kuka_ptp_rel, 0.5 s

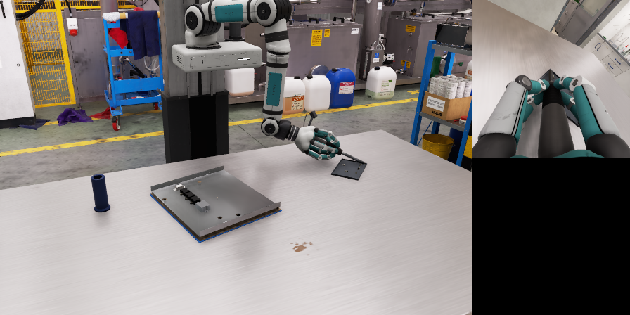R joints -24 75 109 -32 -74 108, 521 350 53, 52 79 -32, 73 -61 -33, 22, tips 0 -19 146, 20 -6 146, 11 16 145, -10 15 146, -17 -5 146. Torso joints 780. Base. Camera 1704 -527 650, -85 35 -40, 38 93 0

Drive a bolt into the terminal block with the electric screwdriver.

PTP_REL {A1 1.63, A2 -1.31, A3 2.85, A4 -1.26, A5 -1.53, A6 6.55}
GRIP(23.4)
SET_index({index_x 0.2, index_y -0.7, index_z -1.0})
